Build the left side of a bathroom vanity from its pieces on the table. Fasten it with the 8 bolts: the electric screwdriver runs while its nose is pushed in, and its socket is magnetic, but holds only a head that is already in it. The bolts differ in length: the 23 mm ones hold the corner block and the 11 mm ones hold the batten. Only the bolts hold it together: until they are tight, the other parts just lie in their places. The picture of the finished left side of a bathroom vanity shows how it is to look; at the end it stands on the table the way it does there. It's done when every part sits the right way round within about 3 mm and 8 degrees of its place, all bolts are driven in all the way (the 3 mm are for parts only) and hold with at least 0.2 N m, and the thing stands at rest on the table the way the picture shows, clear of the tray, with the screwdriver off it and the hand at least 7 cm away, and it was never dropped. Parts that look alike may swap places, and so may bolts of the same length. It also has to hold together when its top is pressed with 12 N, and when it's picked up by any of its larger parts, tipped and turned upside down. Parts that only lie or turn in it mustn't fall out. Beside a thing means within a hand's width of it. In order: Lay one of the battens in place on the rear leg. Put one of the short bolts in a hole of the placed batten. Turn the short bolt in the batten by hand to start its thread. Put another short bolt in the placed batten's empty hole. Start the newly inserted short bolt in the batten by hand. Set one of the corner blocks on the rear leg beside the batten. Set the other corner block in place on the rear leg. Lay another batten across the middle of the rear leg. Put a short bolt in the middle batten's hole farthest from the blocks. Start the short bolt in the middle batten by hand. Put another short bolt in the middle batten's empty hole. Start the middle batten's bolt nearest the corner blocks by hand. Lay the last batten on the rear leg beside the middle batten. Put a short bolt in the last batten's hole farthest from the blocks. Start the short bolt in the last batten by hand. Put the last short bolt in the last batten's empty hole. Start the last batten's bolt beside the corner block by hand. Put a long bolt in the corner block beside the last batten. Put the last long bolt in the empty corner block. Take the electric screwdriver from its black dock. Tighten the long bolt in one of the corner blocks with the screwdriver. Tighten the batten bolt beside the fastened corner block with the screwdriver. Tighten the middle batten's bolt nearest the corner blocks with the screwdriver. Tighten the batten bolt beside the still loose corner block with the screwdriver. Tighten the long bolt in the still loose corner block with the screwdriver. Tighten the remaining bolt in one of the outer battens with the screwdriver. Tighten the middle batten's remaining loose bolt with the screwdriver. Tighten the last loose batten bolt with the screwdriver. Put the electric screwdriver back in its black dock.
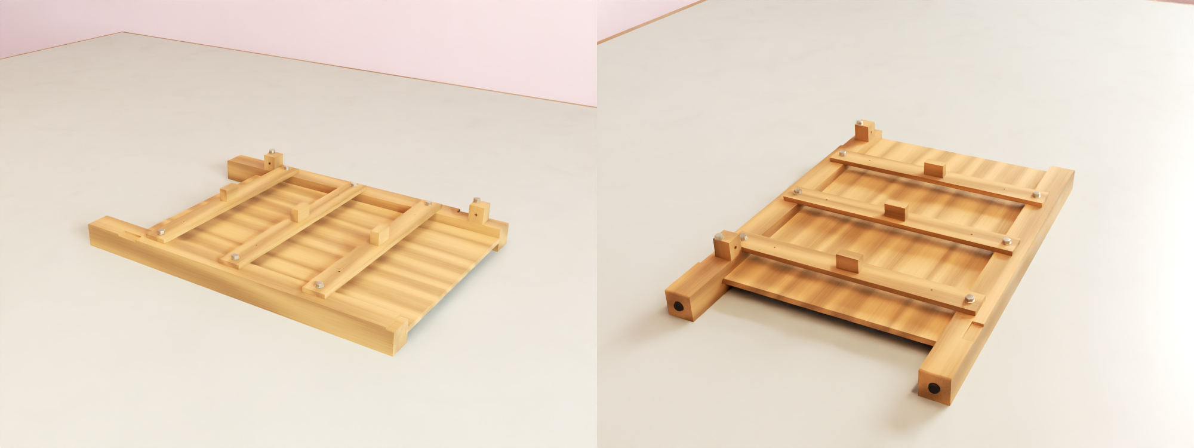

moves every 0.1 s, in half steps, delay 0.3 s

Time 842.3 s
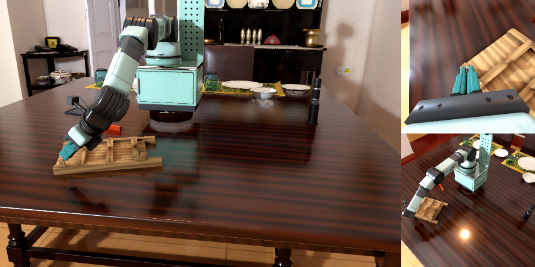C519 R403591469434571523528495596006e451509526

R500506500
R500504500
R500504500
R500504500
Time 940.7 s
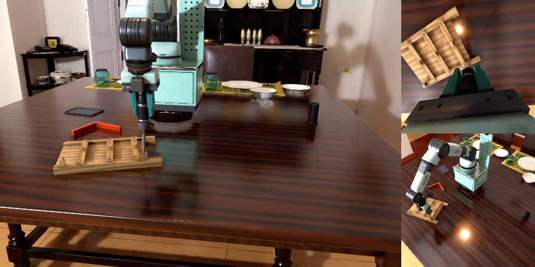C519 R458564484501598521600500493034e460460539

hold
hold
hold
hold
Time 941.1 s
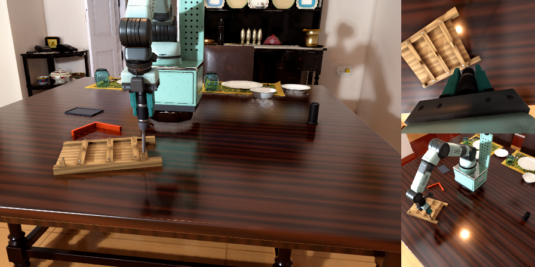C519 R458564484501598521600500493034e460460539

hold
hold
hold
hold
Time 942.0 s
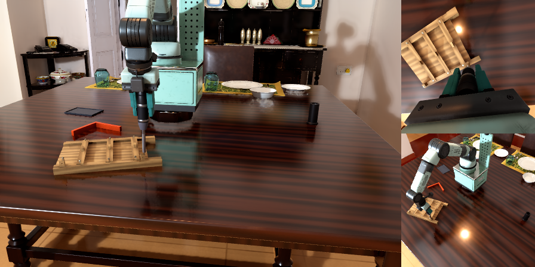C519 R458564484501598521600500493034e460460539

hold
hold
hold
hold
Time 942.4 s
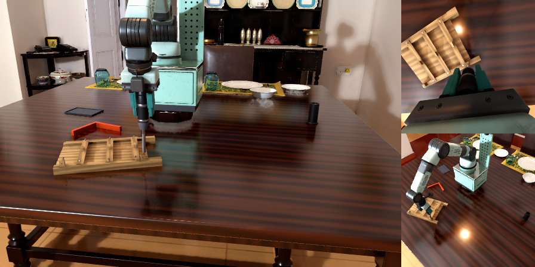C519 R458564484501598521600500493034e460460539

hold
hold
hold
hold
hold
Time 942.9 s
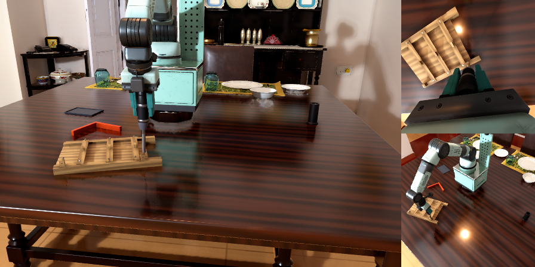C519 R458564484501598521600500493034e460460539

hold
hold
hold
hold
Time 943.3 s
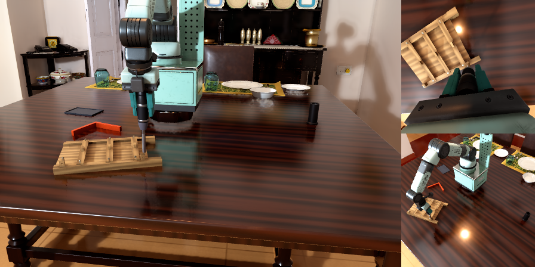C519 R458564484501598521600500493034e460460539

hold
hold
hold
hold
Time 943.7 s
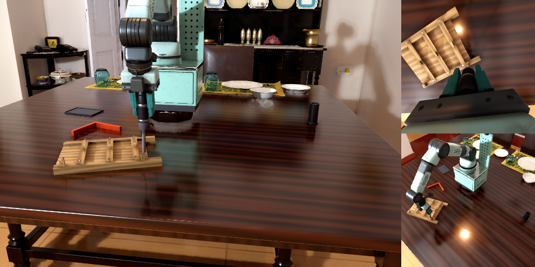C519 R458564484501598521600500493034e460460539

hold
hold
hold
hold
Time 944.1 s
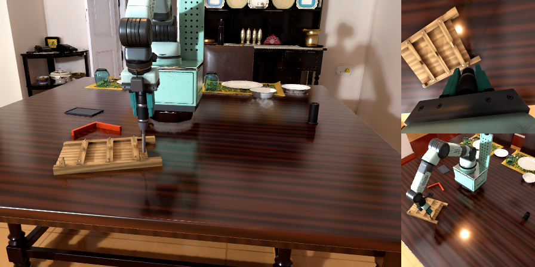C519 R458564484501598521600500493034e460460539

hold
hold
R500500500
R500504500
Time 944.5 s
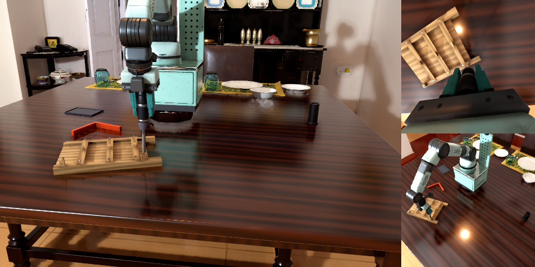C519 R458564484501598521600500493034e460460539

R500508500
R500510500
hold
hold
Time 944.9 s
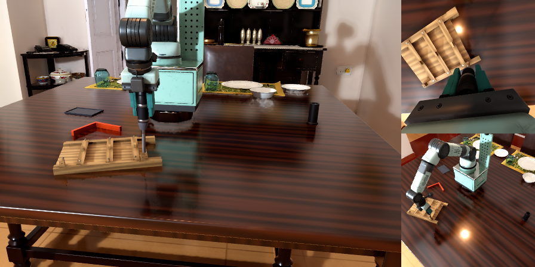C519 R458564484501598521600501493034e460460539

hold
hold
R499508502
hold
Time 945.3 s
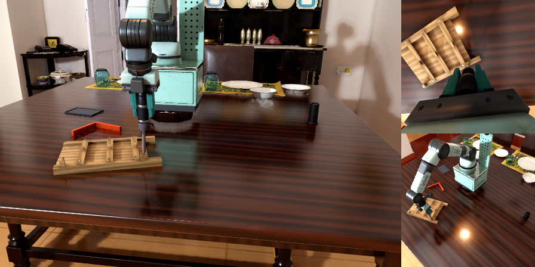C519 R458564484501598521600501493034e460461539

hold
hold
hold
hold
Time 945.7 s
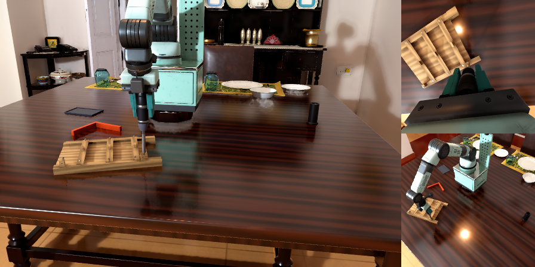C519 R458565484501598521600500493034e460461539

R500508500
hold
hold
hold
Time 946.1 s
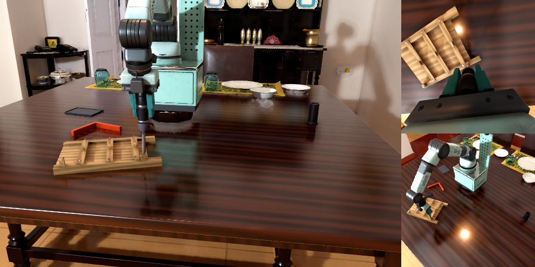C519 R458565484501598521600500493034e460461539

R501508503
hold
hold
hold
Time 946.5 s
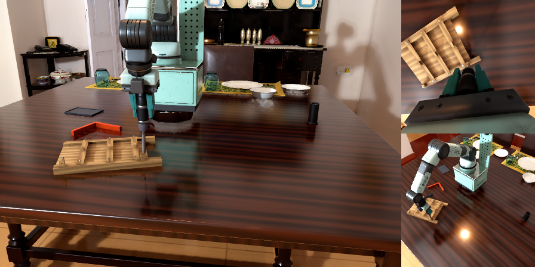C519 R458565484501598521600500493034e460461539

hold
hold
R500506500
hold
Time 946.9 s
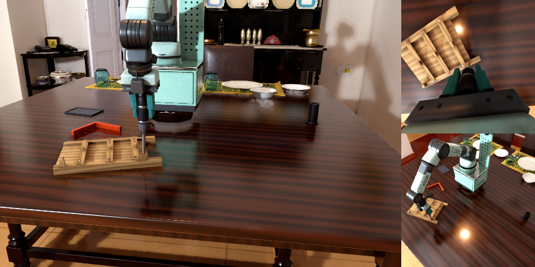C519 R458565484501598520600501493034e460461539

hold
hold
hold
hold
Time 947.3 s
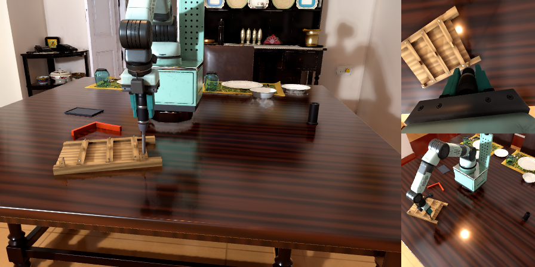C519 R458565484501598521600501493034e460461539

hold
hold
hold
hold
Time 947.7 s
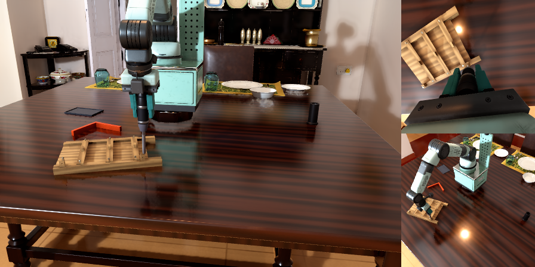C519 R458565484501598521600501493034e460461539

hold
hold
hold
hold
hold
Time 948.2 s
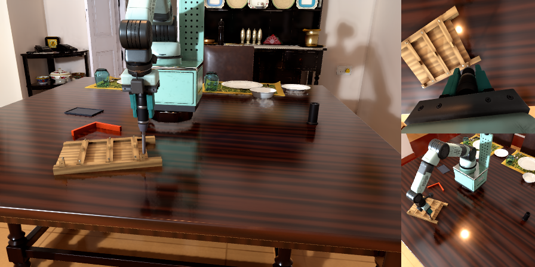C519 R458565484501598521600501493034e460461539

hold
hold
hold
hold
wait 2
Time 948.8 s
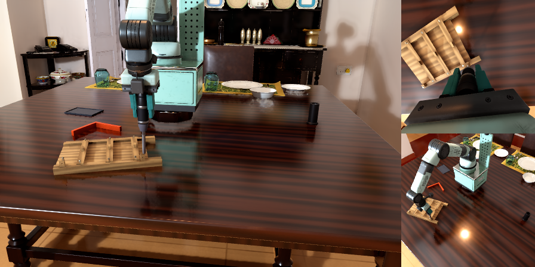C519 R458565484501598521600501493034e460461539

hold
hold
hold
hold
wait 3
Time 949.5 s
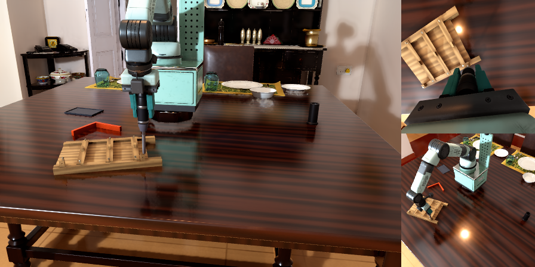C519 R458565484501598521600501493034e460461539

hold
hold
hold
hold
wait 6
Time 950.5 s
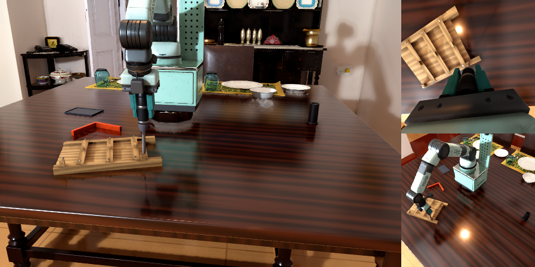C519 R458565484501598521600501493034e460461539

hold
hold
hold
hold
hold
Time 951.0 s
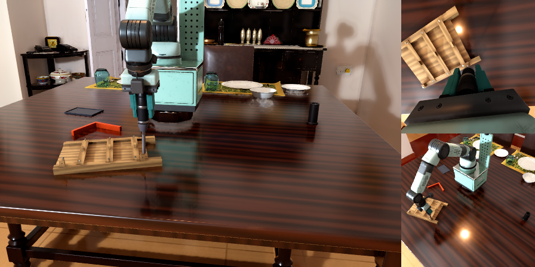C519 R458565484501598521600501493034e460461539

hold
hold
hold
hold
hold
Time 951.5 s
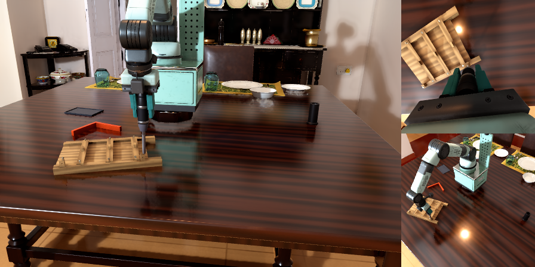C519 R458565484501598521600501493034e460461539

hold
hold
hold
hold
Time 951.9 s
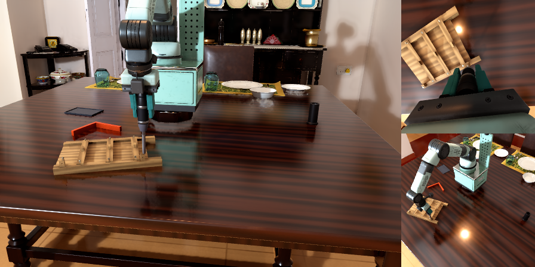C519 R458565484501598521600501493034e460461539

hold
hold
hold
hold
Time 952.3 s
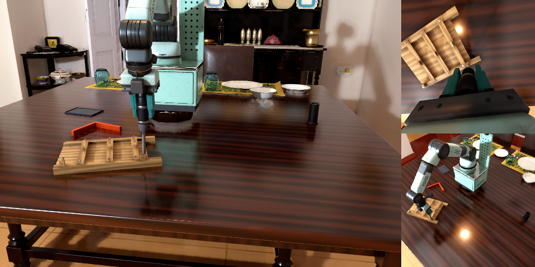C519 R458565484501598521600501493034e460461539

hold
hold
hold
hold
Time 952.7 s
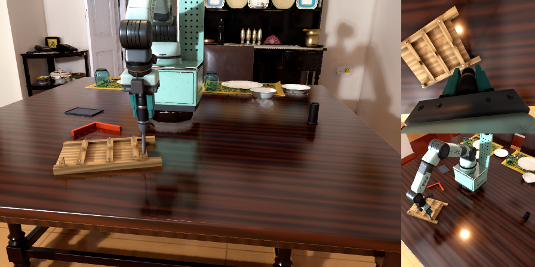C519 R458565484501598521600501493034e460461539

hold
hold
hold
hold
hold
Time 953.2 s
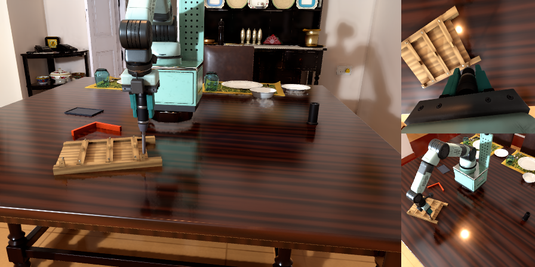C519 R458565484501598521600501493034e460461539

hold
hold
hold
R499508502
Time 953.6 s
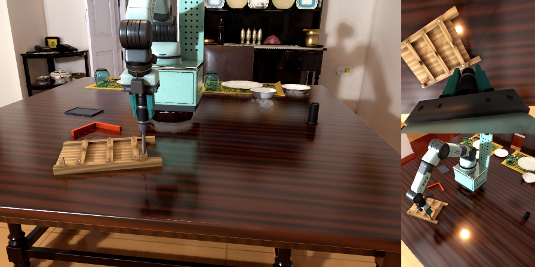C519 R458565484501598521600501493034e460461539

R499512502
hold
R502512501
hold
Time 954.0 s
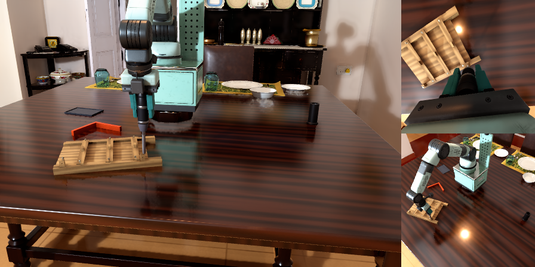C519 R458565484501598521600500493034e460461539

hold
hold
R499510502
hold
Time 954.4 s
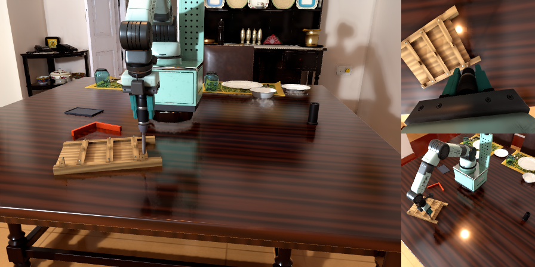C519 R458566484501598521600501493034e460461539

hold
R502512501
hold
hold
